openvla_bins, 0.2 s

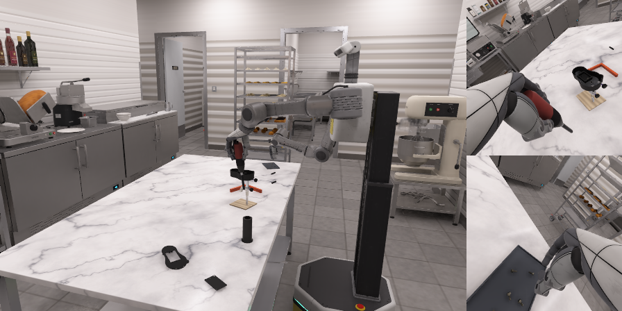R 297 25 2425, 0 97 25, -24 -24 94, 3, tips 17 37 122, 19 65 124, 7 47 80, -11 44 72. L 31 5 1395, 11 93 34, 74 16 -66, 29, tips 16 -32 133, 25 -77 135, 6 -78 135, -11 -72 131. Base. Camera 1424, 0 -97 -24

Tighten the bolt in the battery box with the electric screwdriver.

128 128 128 128 128 128 8 128 128 128 128 128 128 128 128 128 128 128 128 125 110 157 132 159 136 34 128 128 128 128 128 128 128 128 128 128 128 128 128 128 128
